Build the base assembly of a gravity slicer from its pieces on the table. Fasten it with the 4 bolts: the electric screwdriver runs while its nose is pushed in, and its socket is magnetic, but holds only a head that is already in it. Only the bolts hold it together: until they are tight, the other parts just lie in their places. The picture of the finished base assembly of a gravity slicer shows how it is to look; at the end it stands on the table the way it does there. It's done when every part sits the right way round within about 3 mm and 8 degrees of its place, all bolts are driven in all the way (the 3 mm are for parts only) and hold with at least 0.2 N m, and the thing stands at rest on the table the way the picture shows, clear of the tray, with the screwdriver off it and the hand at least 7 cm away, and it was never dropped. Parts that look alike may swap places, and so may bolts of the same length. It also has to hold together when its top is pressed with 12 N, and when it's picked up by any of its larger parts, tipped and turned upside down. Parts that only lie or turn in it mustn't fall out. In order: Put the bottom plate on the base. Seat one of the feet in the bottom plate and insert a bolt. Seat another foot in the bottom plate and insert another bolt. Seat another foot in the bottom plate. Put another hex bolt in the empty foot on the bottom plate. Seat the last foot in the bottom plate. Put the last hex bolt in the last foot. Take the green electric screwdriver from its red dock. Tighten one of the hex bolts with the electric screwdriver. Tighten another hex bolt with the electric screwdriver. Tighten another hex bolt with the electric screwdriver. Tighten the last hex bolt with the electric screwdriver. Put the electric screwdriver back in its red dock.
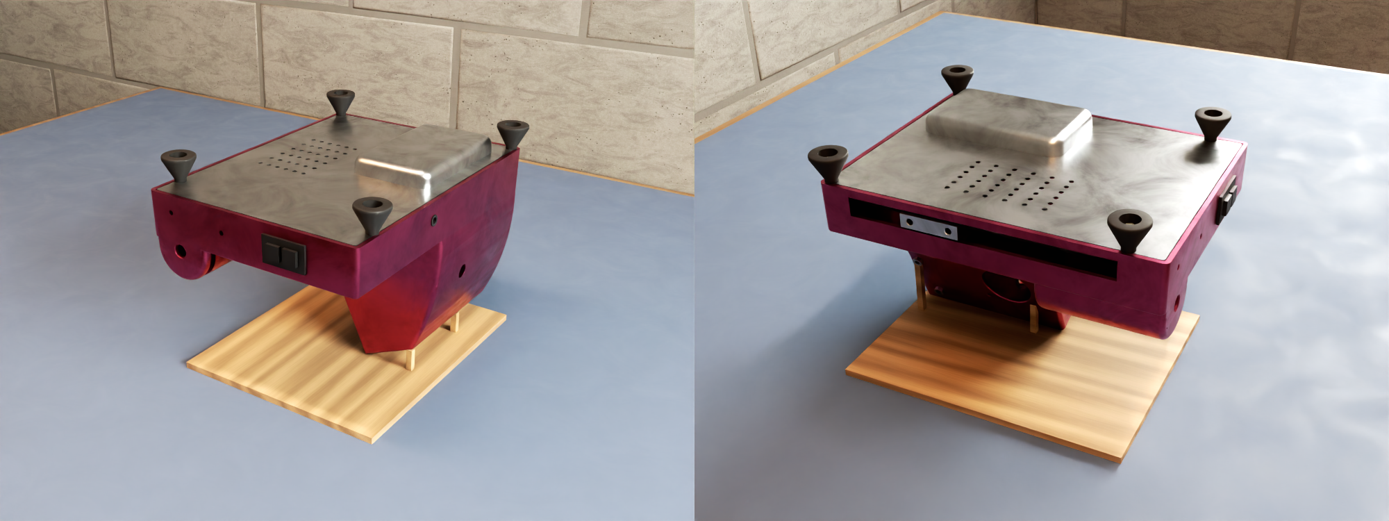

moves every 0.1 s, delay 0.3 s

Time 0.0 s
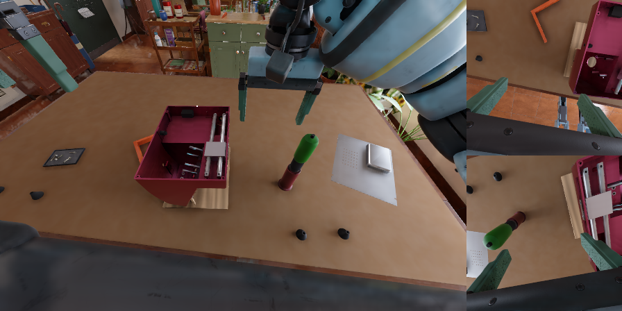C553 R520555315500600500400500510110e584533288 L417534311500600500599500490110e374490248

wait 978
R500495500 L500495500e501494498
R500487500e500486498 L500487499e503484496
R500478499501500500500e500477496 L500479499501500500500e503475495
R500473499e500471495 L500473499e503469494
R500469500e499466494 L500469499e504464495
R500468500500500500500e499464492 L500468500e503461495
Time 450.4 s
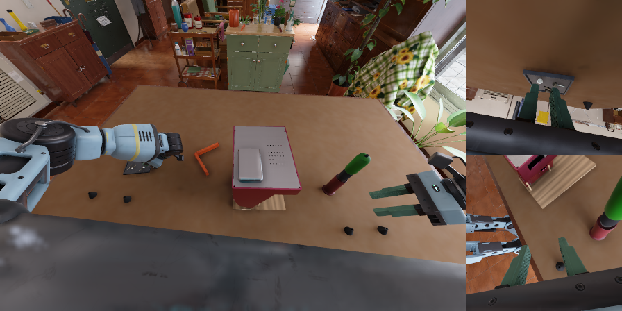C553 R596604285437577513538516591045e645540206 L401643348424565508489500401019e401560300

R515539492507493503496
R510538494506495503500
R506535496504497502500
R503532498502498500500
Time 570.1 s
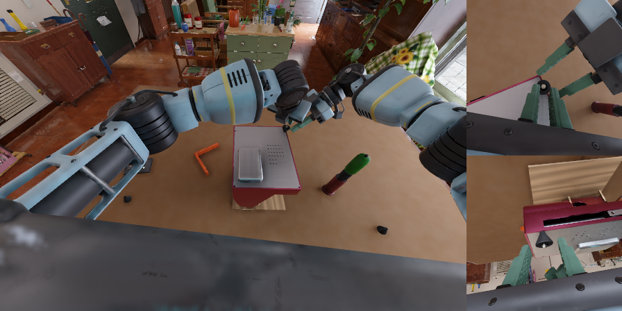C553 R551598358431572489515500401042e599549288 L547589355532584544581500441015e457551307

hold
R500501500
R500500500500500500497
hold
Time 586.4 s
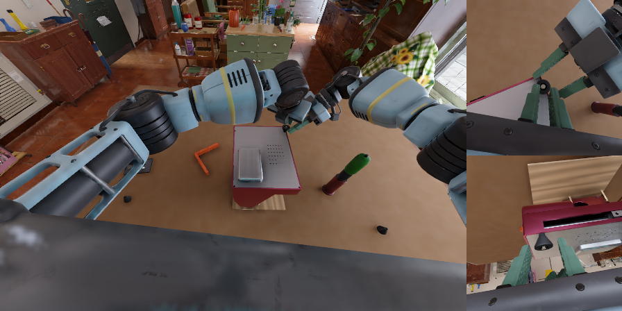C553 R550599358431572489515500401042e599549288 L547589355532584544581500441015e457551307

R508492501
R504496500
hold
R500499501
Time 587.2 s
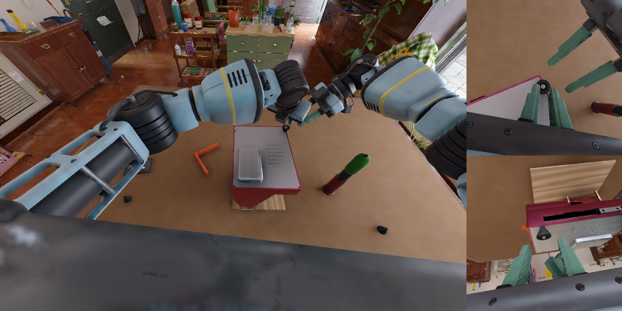C553 R556592359431572489515500401042e599546288 L547589355532584544581500441015e457551307

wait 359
L500499499
R502498500 L500497499
R504494500 L498494498
R507490501 L496490496
R509485501501499501500 L493488494499500500500
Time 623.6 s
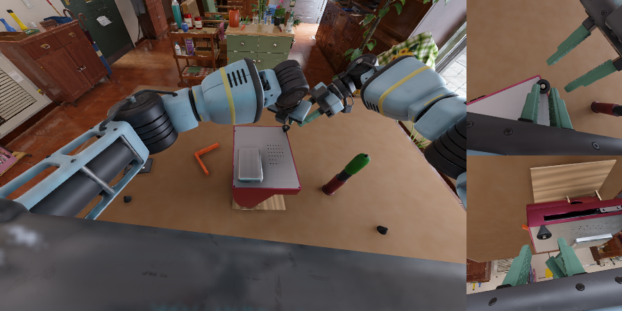C553 R556592359431572489515500401042e599546288 L547589355532584544581500441015e457551307

R510479501503497501500 L489487493498500501500
R510474499505496501500 L484488493497500502500e487490504
R510470498507494501500 L478492494496500503500
R511469495510491501500 L471499495495500504500
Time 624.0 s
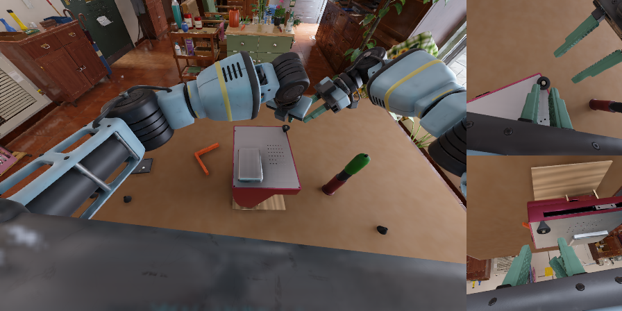C553 R559586359431571489516501401042e599544288 L545585353532584544581499441015e455549308

R513468492514488502500 L465504496495500504500
R516472487517485502500 L460508497494500504500
R520477483518484502500 L457511497494500504500
R522483480519483502500 L454514497494500504500e463504499
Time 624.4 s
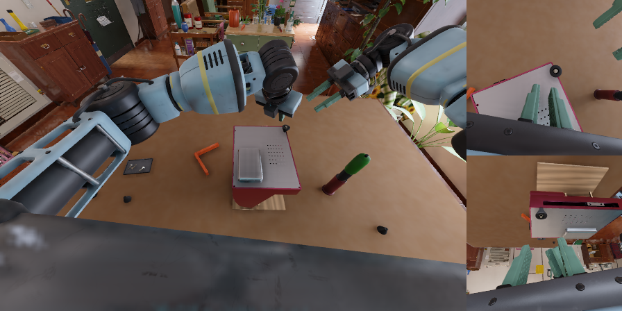C553 R564573358431572491527514405042e603538286 L535582351528588539581500441015e447547309

R524490478520482502500 L451516498494500504500
R525496476521482502500 L450516498495500504504
R526502475520483502500 L449518498494500504500
R527505474520483502504 L449517498494500504500
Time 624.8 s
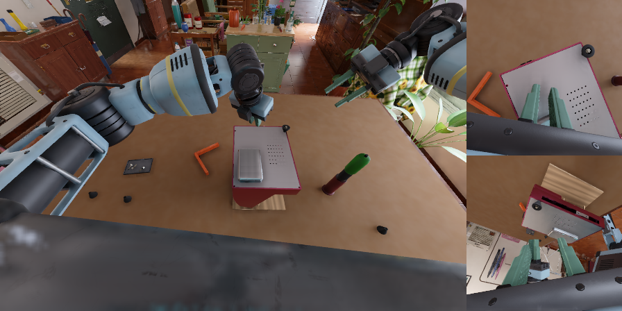C553 R573565350430572494548540422042e614535278 L515587350523592531581499441015e432549310

R528510472520482501500 L450518498495500504500
R528514472520482501497 L451519498495500504500e465503489
R528517472520483501500e522508466 L451518497495500504500
R529520472521483500500 L451519498495500504500
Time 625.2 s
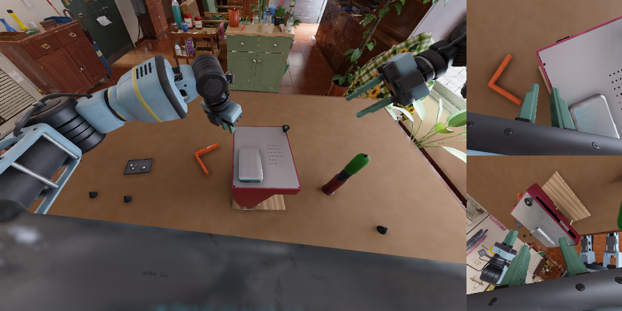C553 R584566339429571498563561452046e626538266 L493595349518595524581499441019e415553307

R530522471521482500500 L452519498495500504503
R531525470521482500500 L452520499495500504500
R530527470521482500500 L453520499495500503500
R530529469521483499500 L453520499495499503497
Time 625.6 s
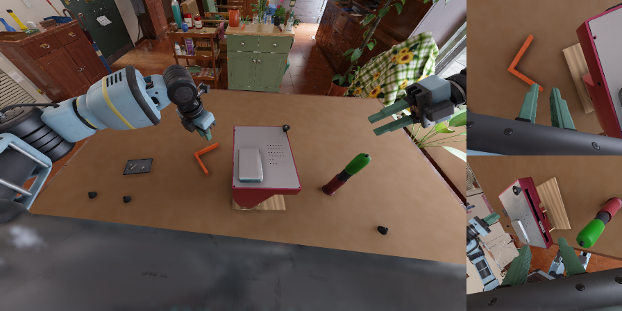C553 R596573327429571502570571491043e636542251 L472602347513598517581499441019e400554301

R528531469521483499500 L453519499496499504500e478500484
R528532469520483499500 L452520498496500504500
R528533470520483499500 L453520498496500503500
R527535471520484498500 L453522498495500503500
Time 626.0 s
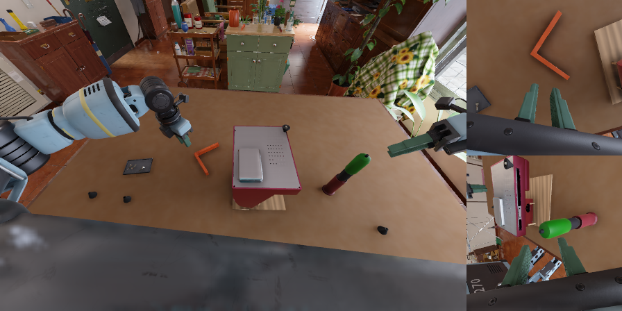C553 R610585314428570506568567531043e642546236 L452611347508599510581499442019e389557293

R526535472520484498500 L453521499495500504500
R525535474519484498500 L455520498495500504503
R524537475519485498500 L457521498496500504500e490500490
R522537476519485498500 L460521498496500503500
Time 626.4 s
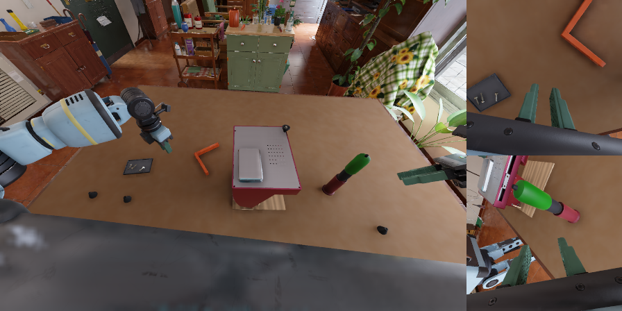C553 R621600301428569509557551564043e644547223 L431620346504600503581499442019e380558286

R520537478519485497500 L463519498496500503500
R518537480518486497500 L466518498496500503503
R515535482516488498500 L471517499497500503503
R512533484513489498500 L476517499498500502497
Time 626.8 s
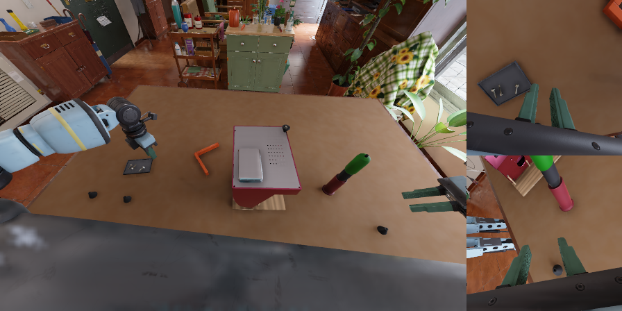C553 R631615290427567512541528587043e645548218 L413629345499600497581499442019e376558282

R509531487510491498500 L482517499499500501500
R506529491508494498500 L487516499499500501500
R502526494505497499500 L492514499
R499522496502498499500 L495511500
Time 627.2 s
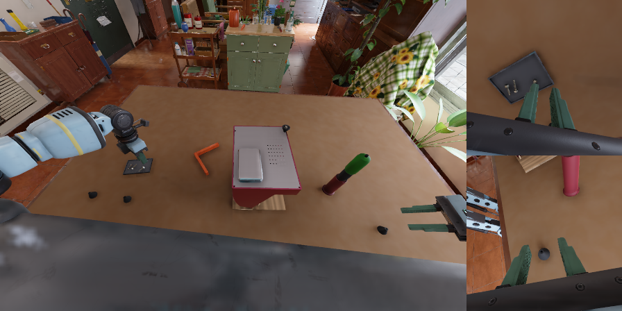C553 R637630283427567514525507597043e644552219 L401636344495600493581499442019e375561280

R496517498 L498507500
R495511500 L499504500500500500503
R496506501
R497503501 L500501500500500500497
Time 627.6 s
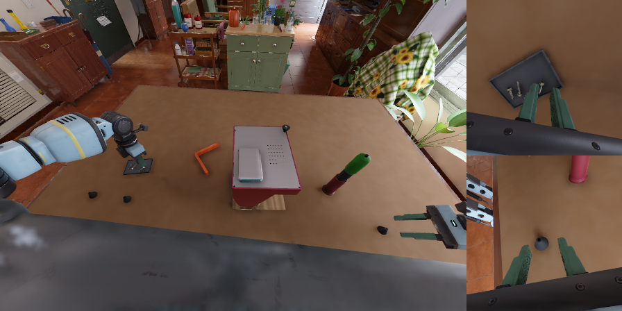C553 R638641281427567515520500598043e643557221 L398642344495600492581500442019e376563280

hold
hold
R500500500
hold
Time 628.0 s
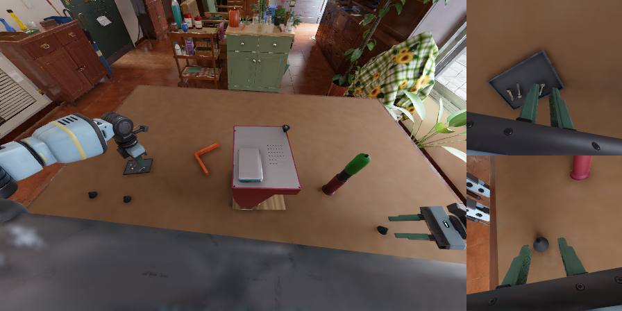C553 R636643281427567515520500598043e643558222 L398643344495600492581499441018e376563280

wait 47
R498502499
R495504498e500497501
R492506497
R491507498501500500500
R491509498
R492507500
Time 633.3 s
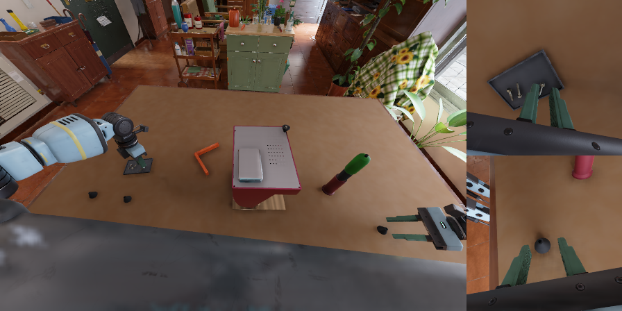C553 R635644281427567515520500598043e643558223 L398643344495600492581500442018e376563280

R495504501
R497503501500500500497
hold
R500501500500500500497
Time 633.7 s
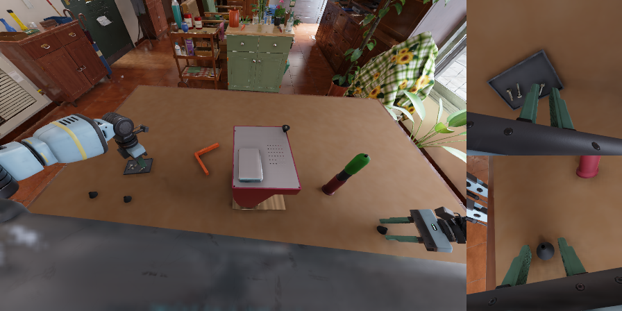C553 R631648280427567516521500598043e643559222 L398643344495600492581499441018e376563280

hold
R500500500500500500497
hold
R500500500500500500497
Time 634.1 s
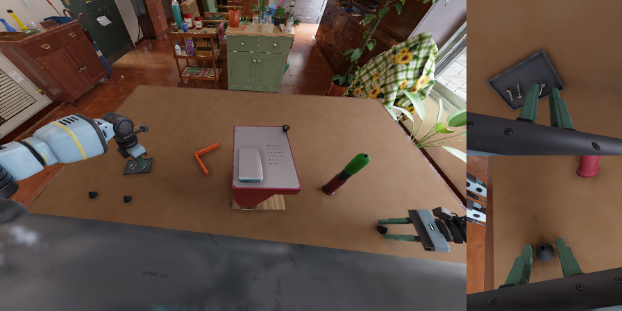C553 R631648280427567516521500598038e643559223 L398643344495600492581500441018e376563280

hold
R500500500500500500497
hold
R500500500500500500497
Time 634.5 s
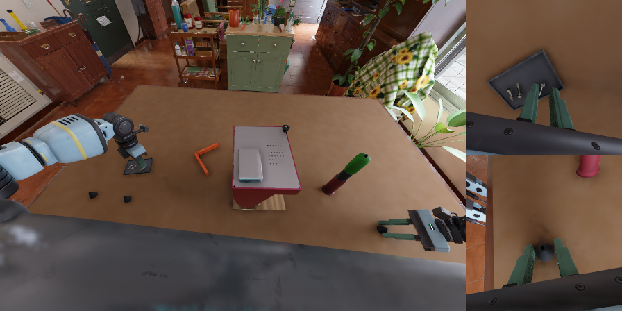C553 R631648280427567516521500598032e643559223 L398643344495600492581500441018e376563280

hold
R500500500500500500497
R500499500499500497500
R499498499498500492500
R499497499496500484500
R499496500495500477497
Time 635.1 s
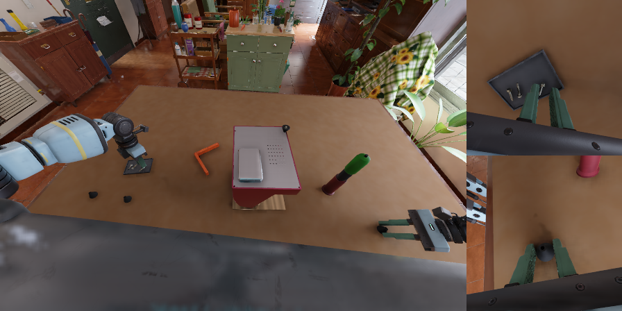C553 R631648280427567515521500598028e643559223 L398643344495600492581500441018e376563280

R499496501494500473500
R499497501494500473500
R500499501494500473500
R501500500494500472500
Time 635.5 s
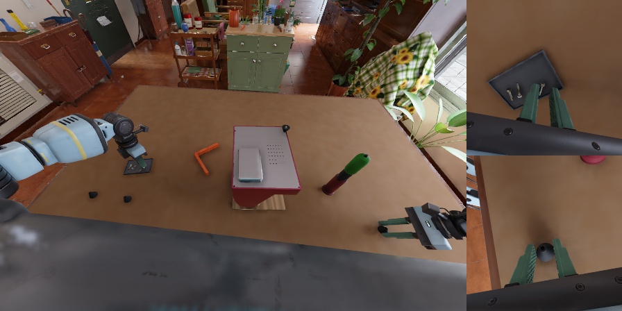C553 R630647280443582511520501598028e644552218 L398643344495600492581500441018e376563280

R500500500494500471500
R501500500494500470500
R502501500494500469500
R502502500493500468500
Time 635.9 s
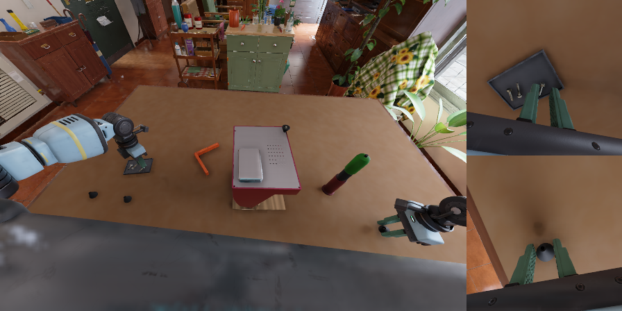C553 R630647280480598503520501598028e645549215 L398643344495600492581500441018e376563280

R502503499493500468500
R502503500494500469500e490523537
R502502500494500472500
R502501500495500479500
